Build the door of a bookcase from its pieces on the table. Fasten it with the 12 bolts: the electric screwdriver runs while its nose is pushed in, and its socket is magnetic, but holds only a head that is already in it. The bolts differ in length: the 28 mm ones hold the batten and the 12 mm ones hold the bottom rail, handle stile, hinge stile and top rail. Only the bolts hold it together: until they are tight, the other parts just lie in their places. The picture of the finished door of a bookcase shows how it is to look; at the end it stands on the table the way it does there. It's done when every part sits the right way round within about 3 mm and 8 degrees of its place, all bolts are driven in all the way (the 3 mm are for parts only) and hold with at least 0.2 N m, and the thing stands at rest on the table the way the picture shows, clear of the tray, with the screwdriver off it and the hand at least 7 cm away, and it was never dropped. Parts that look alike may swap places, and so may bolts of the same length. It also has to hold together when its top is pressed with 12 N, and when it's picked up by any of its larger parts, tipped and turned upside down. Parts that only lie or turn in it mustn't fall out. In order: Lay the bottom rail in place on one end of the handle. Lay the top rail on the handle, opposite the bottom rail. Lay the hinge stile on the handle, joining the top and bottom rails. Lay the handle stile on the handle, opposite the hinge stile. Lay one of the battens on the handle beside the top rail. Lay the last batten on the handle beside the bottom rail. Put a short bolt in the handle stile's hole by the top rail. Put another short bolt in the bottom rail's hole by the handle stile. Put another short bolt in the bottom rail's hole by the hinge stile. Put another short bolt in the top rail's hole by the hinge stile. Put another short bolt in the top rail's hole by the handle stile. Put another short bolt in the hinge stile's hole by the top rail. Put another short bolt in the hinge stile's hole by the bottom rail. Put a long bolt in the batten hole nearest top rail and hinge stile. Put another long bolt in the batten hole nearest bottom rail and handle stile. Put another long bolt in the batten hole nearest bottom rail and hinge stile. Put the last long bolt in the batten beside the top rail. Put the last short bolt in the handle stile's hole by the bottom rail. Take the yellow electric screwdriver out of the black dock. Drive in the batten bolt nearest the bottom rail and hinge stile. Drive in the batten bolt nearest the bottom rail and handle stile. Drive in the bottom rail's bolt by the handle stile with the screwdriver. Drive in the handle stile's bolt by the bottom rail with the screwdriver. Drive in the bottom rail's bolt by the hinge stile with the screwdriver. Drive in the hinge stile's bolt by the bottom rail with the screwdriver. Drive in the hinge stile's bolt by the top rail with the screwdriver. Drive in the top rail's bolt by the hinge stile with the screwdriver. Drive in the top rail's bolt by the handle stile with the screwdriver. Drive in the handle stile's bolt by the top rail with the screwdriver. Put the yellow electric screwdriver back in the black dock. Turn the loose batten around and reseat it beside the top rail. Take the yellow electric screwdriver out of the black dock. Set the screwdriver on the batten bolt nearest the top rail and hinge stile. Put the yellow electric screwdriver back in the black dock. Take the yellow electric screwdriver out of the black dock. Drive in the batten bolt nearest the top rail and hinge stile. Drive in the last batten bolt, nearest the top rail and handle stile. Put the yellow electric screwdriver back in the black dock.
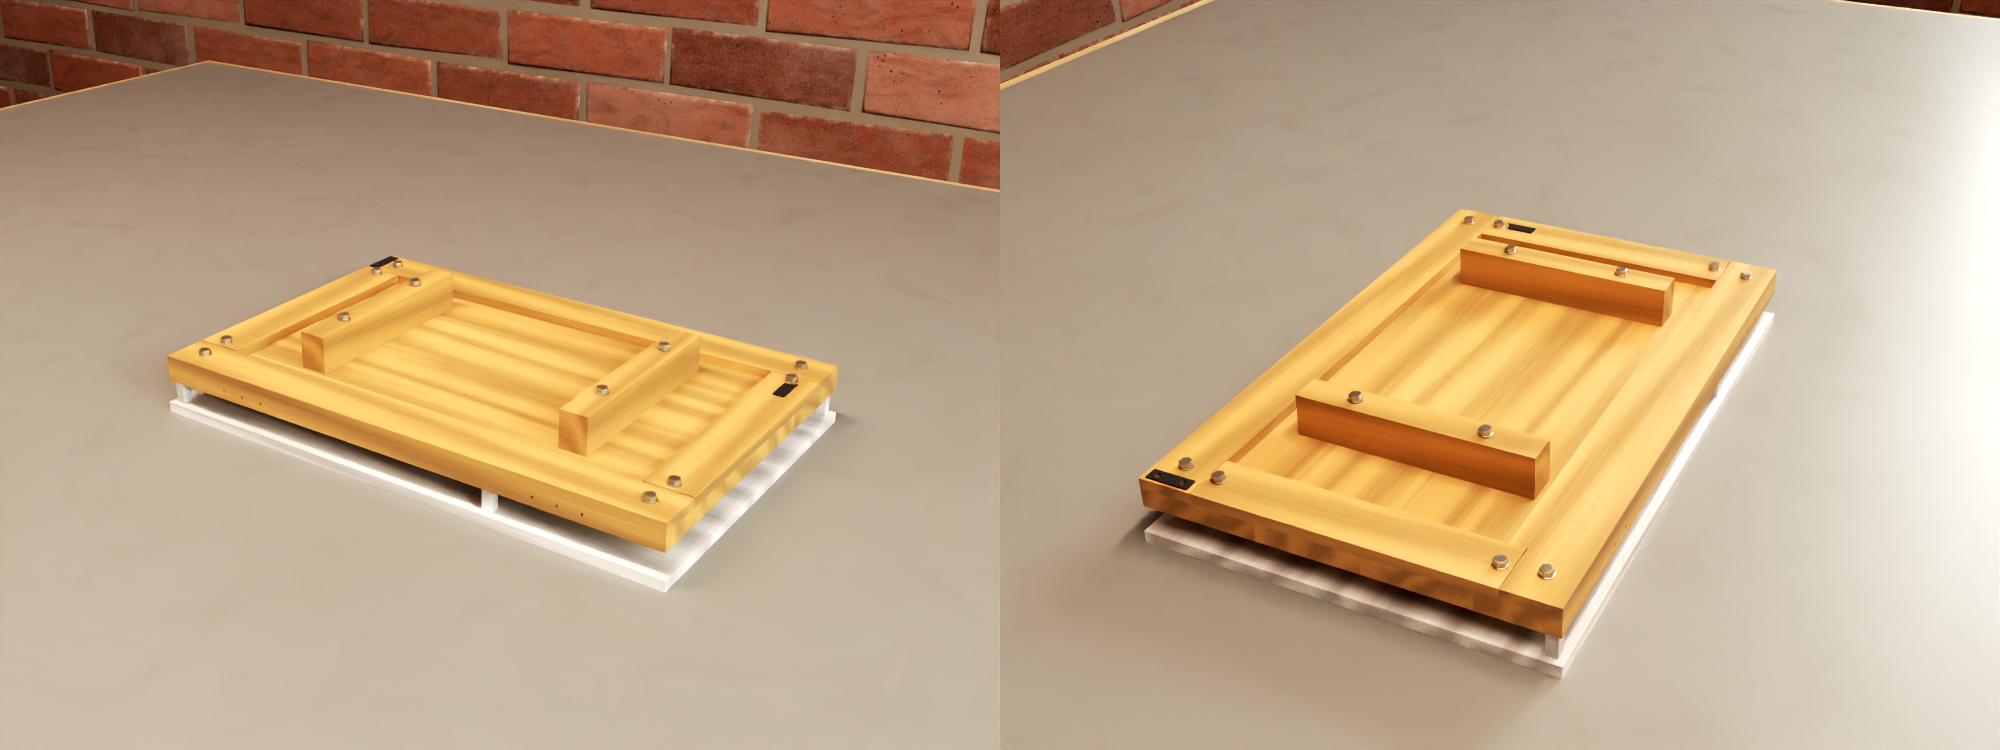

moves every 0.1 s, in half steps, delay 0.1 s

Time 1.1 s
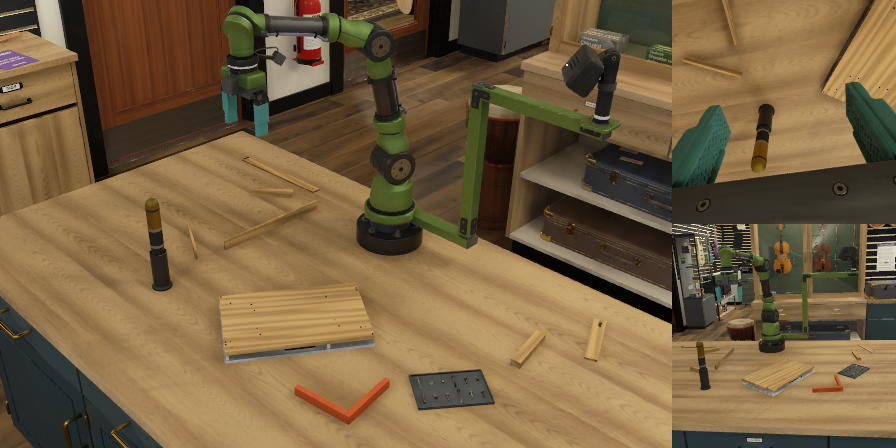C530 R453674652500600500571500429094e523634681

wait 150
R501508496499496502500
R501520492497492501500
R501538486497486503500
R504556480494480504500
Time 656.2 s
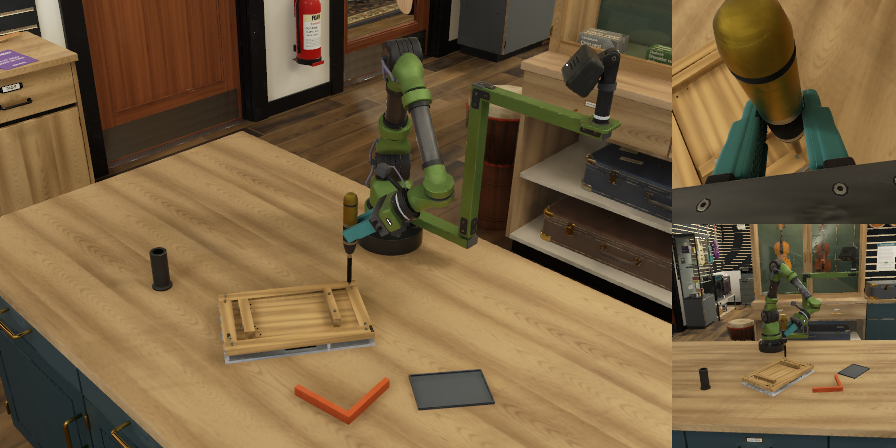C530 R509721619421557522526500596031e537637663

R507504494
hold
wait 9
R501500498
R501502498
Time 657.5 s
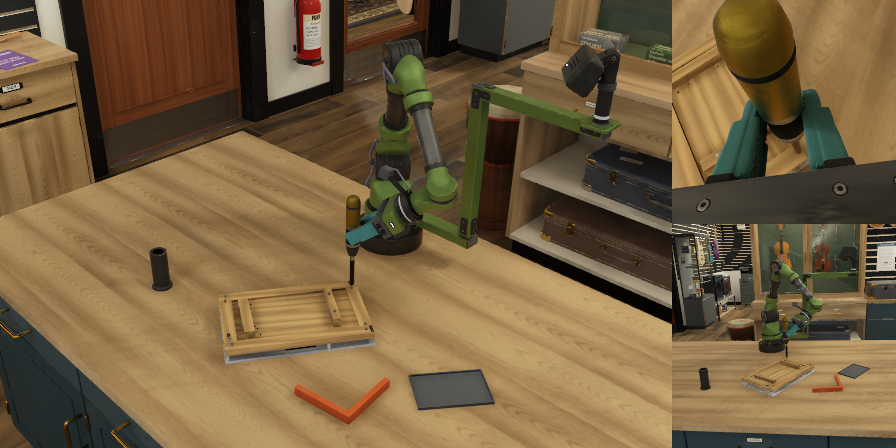C530 R510721618421557521526500597031e537637661

R501504498
R500506500
R500508500
R500506500
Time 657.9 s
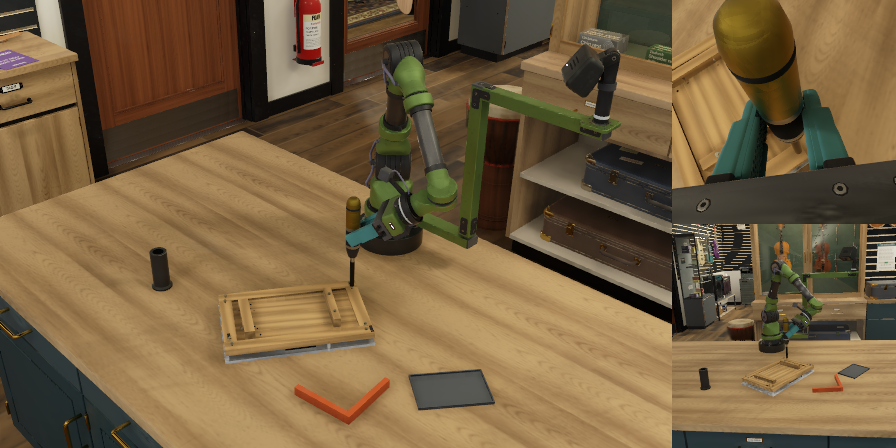C530 R510723618421557521526500597031e537638660

R500508500
R500508500
hold
R500506500
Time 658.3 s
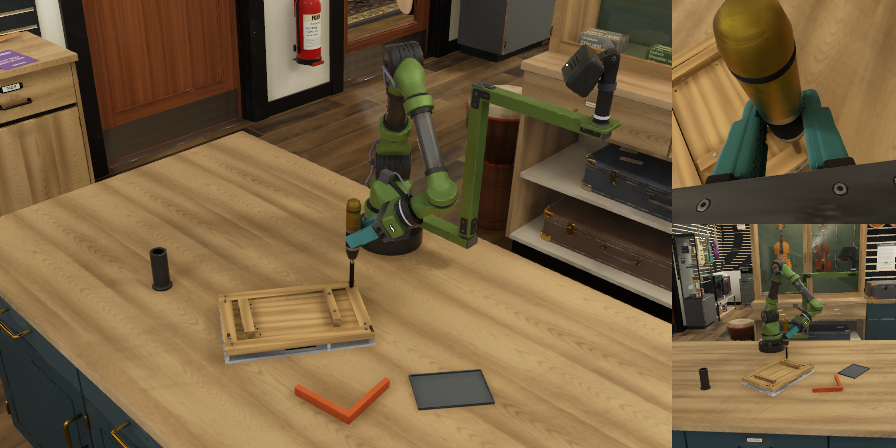C530 R510723618420556522526500597031e537638659

hold
hold
hold
hold
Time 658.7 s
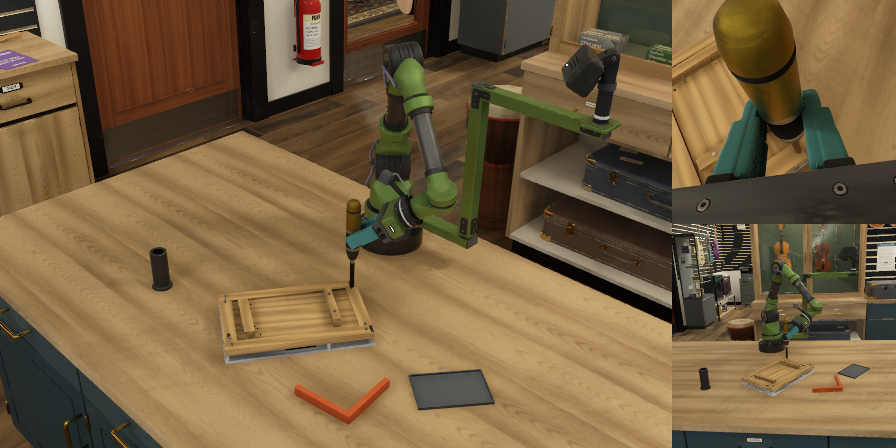C530 R510724618420557522526500597031e537638659

hold
hold
hold
hold
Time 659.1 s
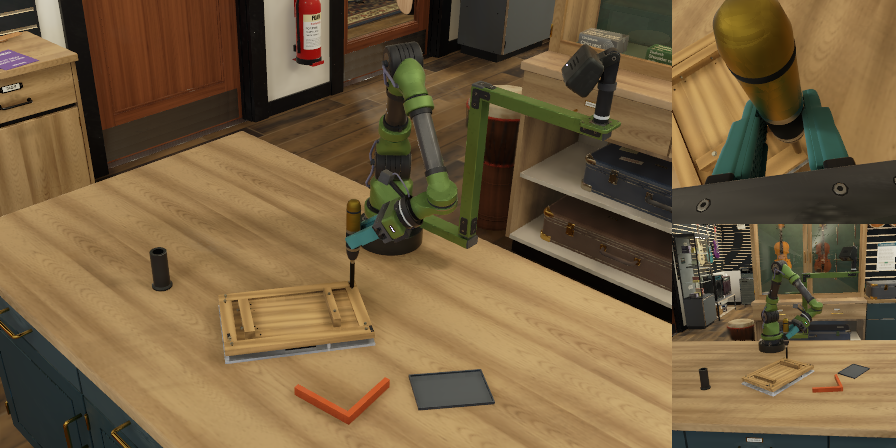C530 R510724618421557522526500597031e537638659

hold
hold
hold
hold
